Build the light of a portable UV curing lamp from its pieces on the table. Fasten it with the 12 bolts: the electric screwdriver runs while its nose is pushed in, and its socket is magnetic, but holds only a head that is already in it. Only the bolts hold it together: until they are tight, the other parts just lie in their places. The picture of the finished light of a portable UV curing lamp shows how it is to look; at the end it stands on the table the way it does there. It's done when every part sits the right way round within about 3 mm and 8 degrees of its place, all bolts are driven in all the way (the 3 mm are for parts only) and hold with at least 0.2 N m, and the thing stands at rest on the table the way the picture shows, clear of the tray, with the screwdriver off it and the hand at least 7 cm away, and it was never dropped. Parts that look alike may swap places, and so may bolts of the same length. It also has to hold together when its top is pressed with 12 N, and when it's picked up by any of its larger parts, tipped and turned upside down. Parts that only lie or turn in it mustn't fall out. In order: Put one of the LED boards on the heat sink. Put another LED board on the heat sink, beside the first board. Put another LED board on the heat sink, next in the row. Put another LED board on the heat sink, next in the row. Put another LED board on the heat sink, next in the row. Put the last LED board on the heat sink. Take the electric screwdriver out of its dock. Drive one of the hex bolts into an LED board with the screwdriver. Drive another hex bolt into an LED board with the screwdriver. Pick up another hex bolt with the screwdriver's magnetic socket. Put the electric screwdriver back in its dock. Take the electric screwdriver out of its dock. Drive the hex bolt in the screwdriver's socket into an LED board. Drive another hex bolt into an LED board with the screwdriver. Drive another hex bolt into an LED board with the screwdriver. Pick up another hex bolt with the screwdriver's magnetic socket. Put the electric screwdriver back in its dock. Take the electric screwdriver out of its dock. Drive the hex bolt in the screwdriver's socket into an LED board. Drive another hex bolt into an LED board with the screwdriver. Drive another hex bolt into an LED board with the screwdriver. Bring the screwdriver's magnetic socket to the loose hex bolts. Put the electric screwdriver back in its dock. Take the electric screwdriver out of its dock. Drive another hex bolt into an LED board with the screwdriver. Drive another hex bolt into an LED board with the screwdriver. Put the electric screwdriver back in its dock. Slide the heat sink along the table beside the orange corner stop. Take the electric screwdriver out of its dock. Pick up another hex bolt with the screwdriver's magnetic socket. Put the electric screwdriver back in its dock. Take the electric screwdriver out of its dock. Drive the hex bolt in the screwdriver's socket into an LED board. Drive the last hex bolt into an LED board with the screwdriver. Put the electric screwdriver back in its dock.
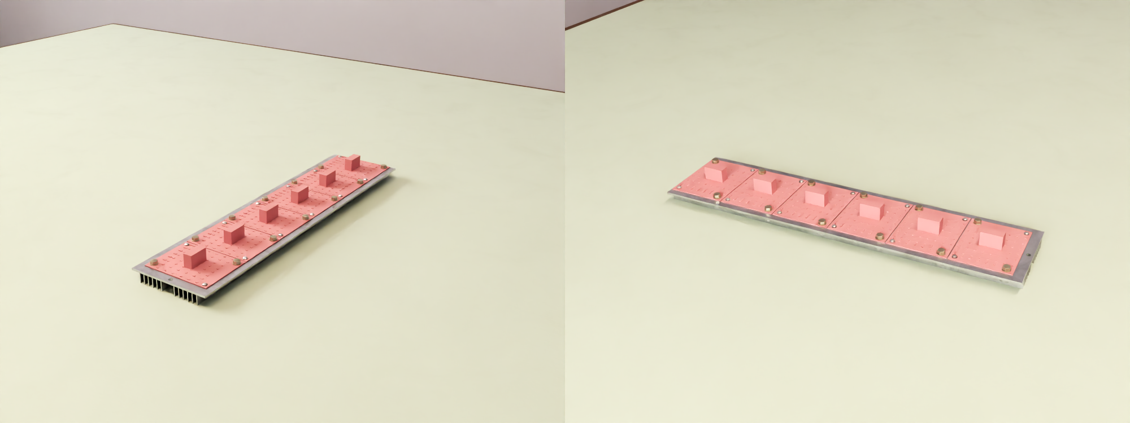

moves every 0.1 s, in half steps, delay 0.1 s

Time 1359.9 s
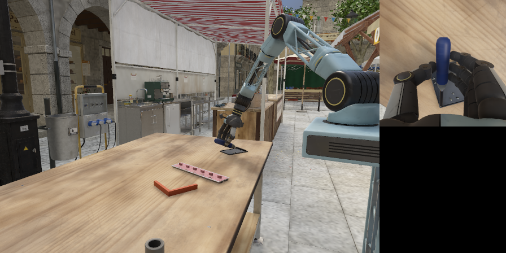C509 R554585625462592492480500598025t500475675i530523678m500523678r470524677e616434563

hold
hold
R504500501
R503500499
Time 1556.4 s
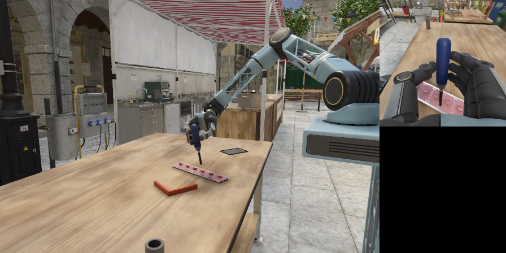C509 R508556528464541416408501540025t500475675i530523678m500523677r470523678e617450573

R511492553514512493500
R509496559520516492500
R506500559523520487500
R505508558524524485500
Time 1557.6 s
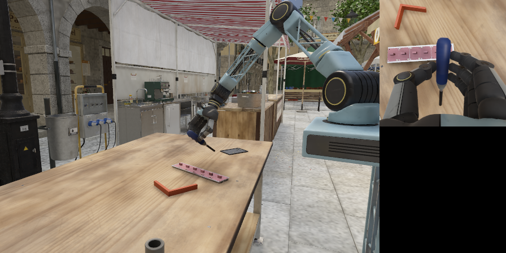C509 R511565571453582466442501582025t500475675i530523678m500523677r470523678e612424555

R508506596507554490500
R514508603505554492500
R519510606503556492500
R523512611503556492500
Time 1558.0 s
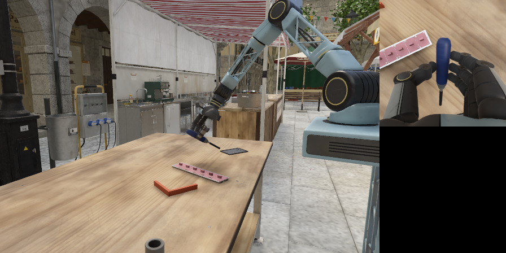C509 R513567593450586488479501598025t500475675i530523678m500523677r470523678e609422552

R530512611503554492500
R537510608503554492500
R540510603501552491500
R543510598501550491500
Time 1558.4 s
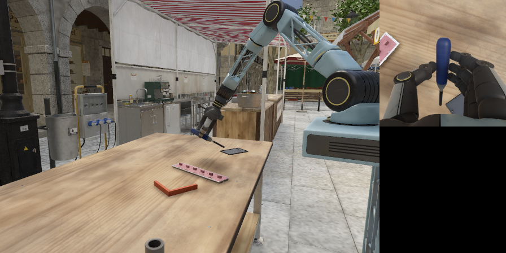C509 R520569617454589508518501598025t500475675i530523678m500523677r470523678e603424551

R545510592500546493500
R545514585500542493500
R540526570499532494500
R532536550501522496500
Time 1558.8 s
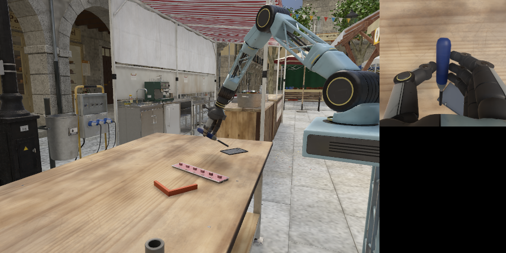C509 R529572637463591520548501587025t500475675i530523678m500523677r470523678e594427551

R527538535501514498500
R517528521501510498500
R510516511
R501506506
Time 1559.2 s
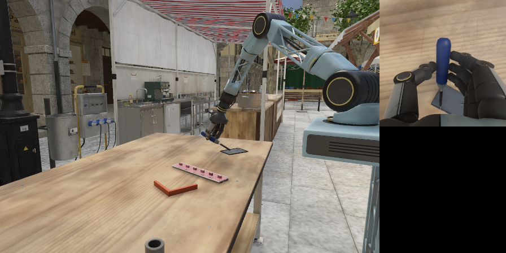C509 R534580644466591523557500582025t500475675i530523678m500523677r470523678e592433555

hold
hold
hold
R501498498
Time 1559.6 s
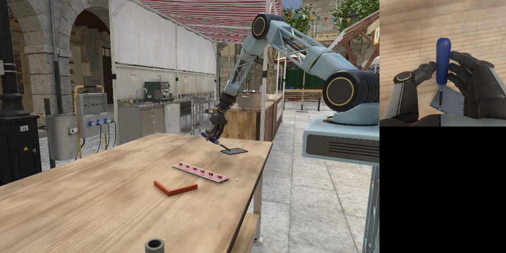C509 R534580644467591523557500582025t500474675i530523678m500523677r470523678e591434555

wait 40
Rr500486495
hold
hold
hold
hold
hold
hold
hold
hold
hold
hold
hold
hold
hold
hold
hold
hold
hold
hold
hold
hold
hold
hold
hold
hold
hold
hold
Rm500487496
hold
hold
hold
hold
hold
hold
hold
hold
hold
hold
hold
hold
hold
hold
hold
hold
Ri500485495
hold
hold
R503498502500502500500
R509496508500504500500
R519496522500510500500
R532494538500518500500
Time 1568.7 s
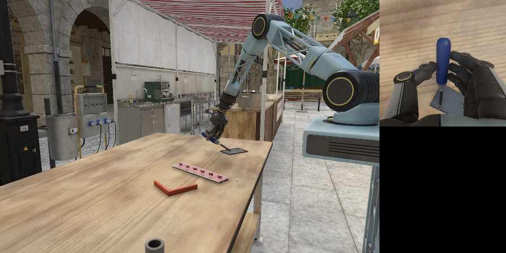C509 R535580645467591524558500581025t500474675i530523678m500523677r470523678e591434555

R547496552500530500500
R561496564500542500500
R567496566498550499500
R573494564501554498500
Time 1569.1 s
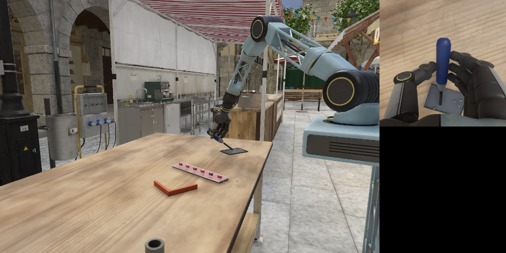C509 R544580656472591530574500567025t500474675i530523678m500523677r470523678e589436556

R578494556501556498500
R585496549501556498500
R586500547501552498500
R581504541501548498500
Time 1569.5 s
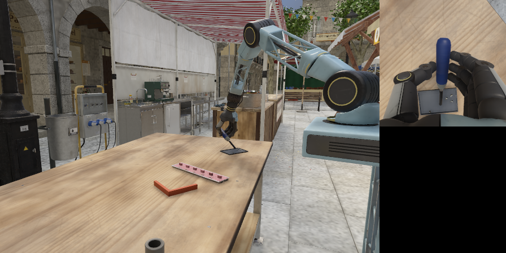C509 R562579669486592538595501532025t500474675i530523678m500523677r470523678e580441555

R566504534501538498500
R551504524499526497500
R530500513501514498500
R514500504
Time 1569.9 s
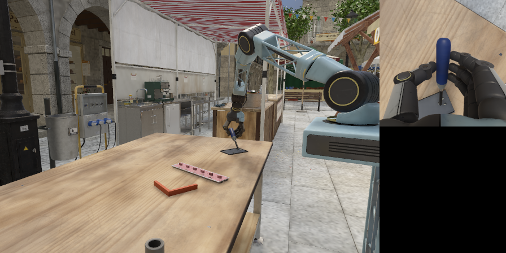C509 R576580676498592540600501505025t500474675i530523678m500523677r470523678e575448556

R504496501501502498500
hold
hold
R501498498
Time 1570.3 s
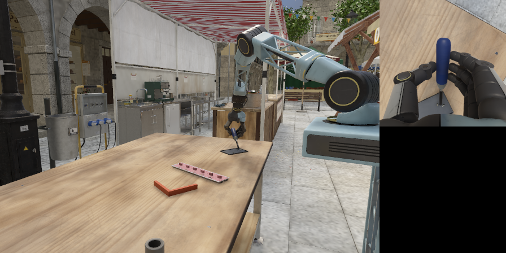C509 R578581677499591540600500502025t500474675i530523678m500523677r470523678e574449556

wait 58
Ri500486495
hold
hold
hold
hold
hold
hold
hold
hold
hold
hold
hold
hold
hold
hold
hold
hold
hold
hold
hold
hold
hold
hold
hold
hold
hold
hold
hold
hold
hold
hold
hold
hold
hold
hold
hold
R499500497
R500502493
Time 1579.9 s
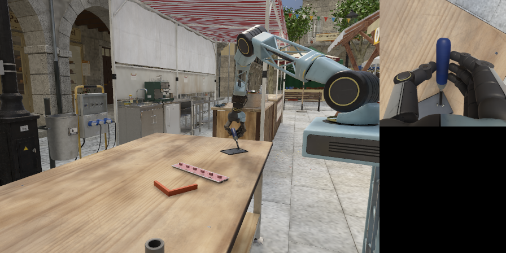C509 R578581677499591540600500502025t500474675i530523678m500523677r470523678e574449556

R498506489
R497508486497498501500
R492506487
R488502492
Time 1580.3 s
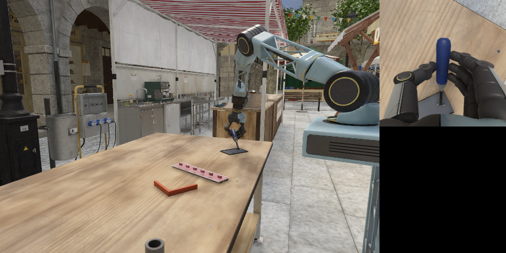C509 R578582675499592540600500503025t500474675i530523678m500523677r470523678e574449556

R486498496
R491498496
R496496499
hold
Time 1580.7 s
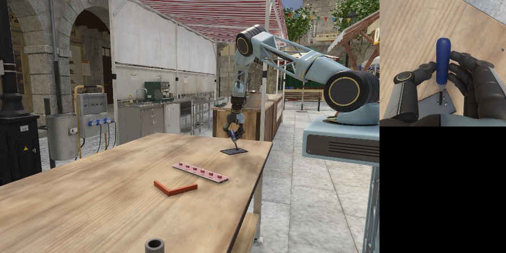C509 R575583674499592539600500503025t500474675i530523678m500523677r470523678e573449555

R494494506500496500500
R482490512500490500500
R461488512500476500500
R440490508500462500500
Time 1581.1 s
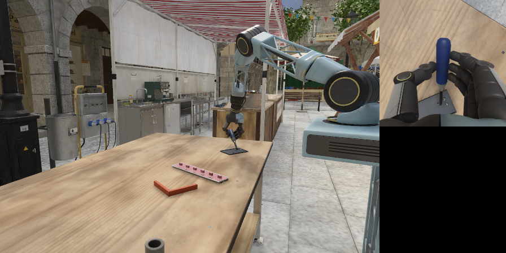C509 R573582675498592539600500506025t500474675i530523678m500523677r470523678e573449555

R430492504500454500500
R428494500499450502500
R442494498501460503500
R466494497501474503500
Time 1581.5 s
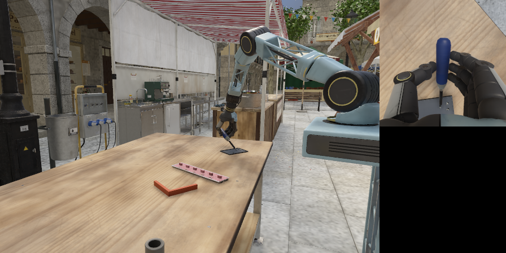C509 R559581676486592536593499537025t500474675i530523678m500523677r470523678e579449559

R483494496499486502500
hold
R501498498500500500500
hold
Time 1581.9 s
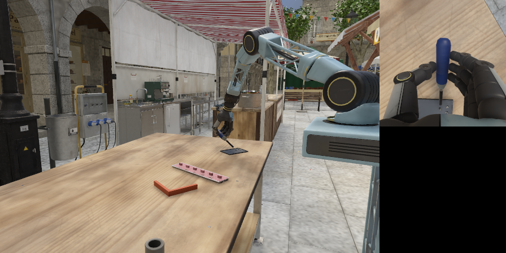C509 R554580676481592534587500549025t500474675i530523678m500523677r470523678e582449560

R500498500
hold
hold
hold
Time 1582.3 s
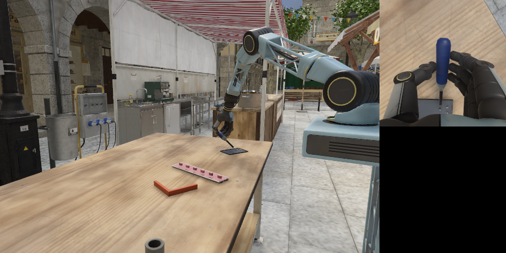C509 R554581676481592535587500548025t500474675i530523678m500523677r470523678e582449560

hold
hold
hold
hold
hold
hold
hold
hold
hold
hold
hold
hold
hold
hold
hold
hold
hold
hold
hold
hold
hold
hold
hold
hold
hold
hold
hold
hold
hold
hold
hold
hold
hold
hold
hold
hold
hold
hold
hold
Rr500485495
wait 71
R499498497
R498498492500496500500
R494500484500490500500
R490500475500484500500
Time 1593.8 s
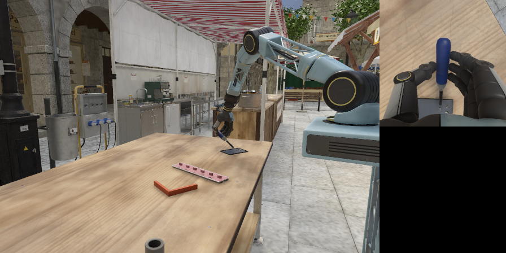C509 R553581675480592534586500550025t500474675i530523678m500523677r470523678e582448560

R485502468500478500500
R492504473500484500500
R501508484
R505510489497498501500
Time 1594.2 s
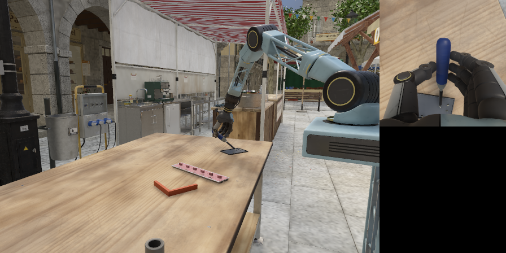C509 R552582670477592532580499560025t500474675i530523678m500523677r470523678e586445560

R505506492
R505500492
R507498490
R508498488
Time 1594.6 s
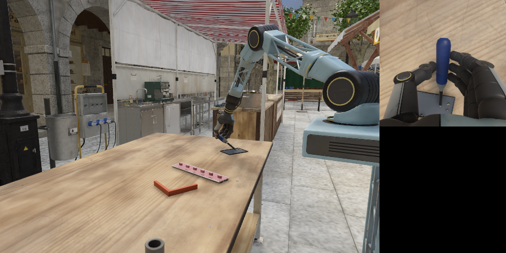C509 R552583668476592531580500561025t500474675i530523678m500523677r470523677e588444561

R510498488
R510496488
R510496488502500501500
R512498486
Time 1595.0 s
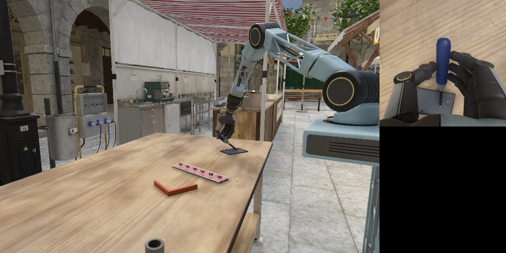C509 R554583665476592531580500561025t500474675i530523678m500523677r470523677e589442560

R510498485
R508498484
R509498487
R510498488
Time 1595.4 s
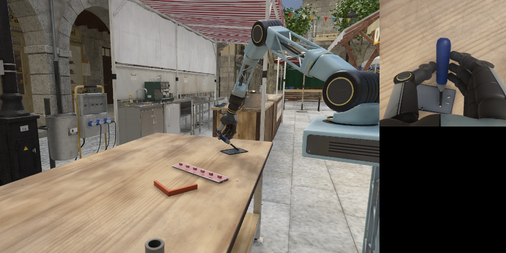C509 R557583662476592532580500561025t500474675i530523678m500523677r470523677e592440559

R509498487
R509498487
R509500487
R510502488
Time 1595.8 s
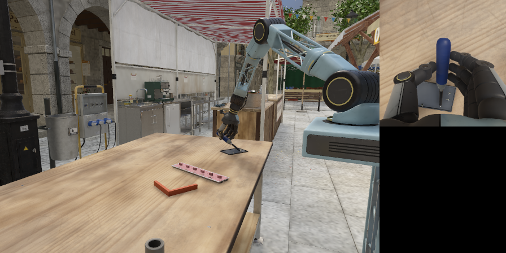C509 R559583659476592532580500560025t500474675i530523678m500523677r470523677e593437559

R508500491
R505500492
R504500493
R504502493
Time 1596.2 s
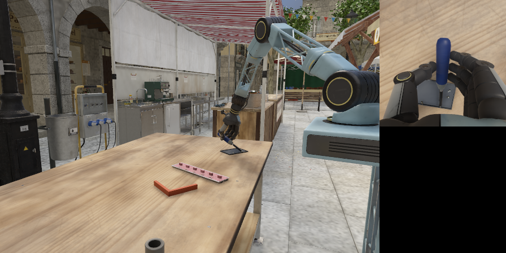C509 R560584658476592532580500560025t500474675i530523678m500523677r470523677e595436558

R507504493
R507504493
R507504493
R505504492
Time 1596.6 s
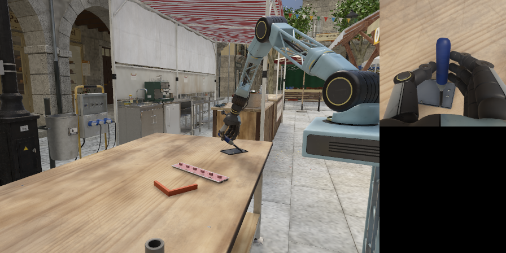C509 R561584657476592532579500561025t500474675i530523678m500523677r470523677e596436559

R505504492
hold
R504504493
hold
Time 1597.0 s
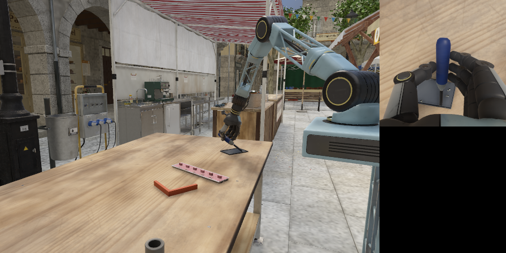C509 R561584657476592532579500561025t500474675i530523678m500523677r470523677e596436559

hold
hold
hold
hold
hold
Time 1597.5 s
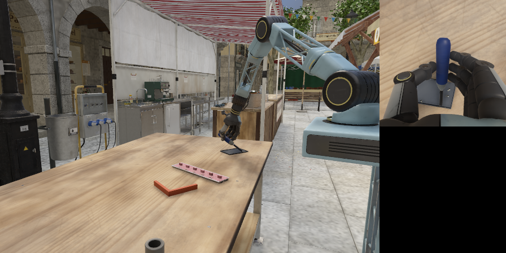C509 R561584657476592532579500561025t500474675i530523678m500523677r470523677e596436559

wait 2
R502502497
R500498500
R495496504
R492492509
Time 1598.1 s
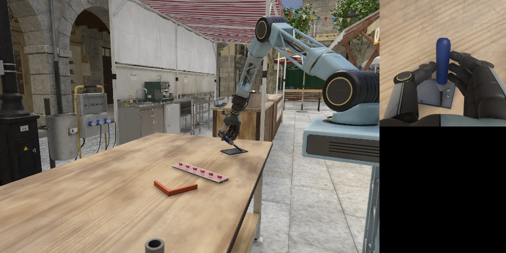C509 R561584657476592532579500561025t500474675i530523678m500523677r470523677e596436559

R487486516
R485482519
R486486515i500487496
R491492506
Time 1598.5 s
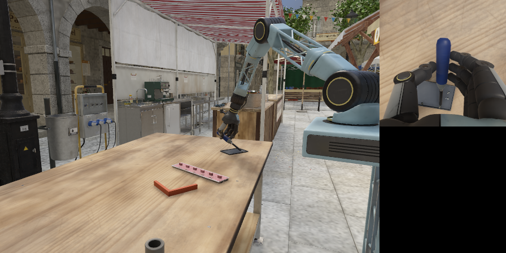C509 R558582660476592531580500561025t500474675i530523678m500523677r470523677e593437558

R498494503
hold
hold
hold
